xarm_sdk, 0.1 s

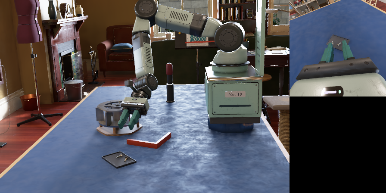R 403 274 103, 26 83 -49, 96 -30 0, 31. Camera 162 1527 528, 13 -96 -25, -99 -12 -5
arm.set_servo_cartesian([402.9, 274.2, 103.3, 179.7, -60.8, 73.1])
arm.set_gripper_position(278)

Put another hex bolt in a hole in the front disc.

arm.set_servo_cartesian([397.4, 317.5, 80.1, 180.1, -58.0, 76.8])
arm.set_gripper_position(251)
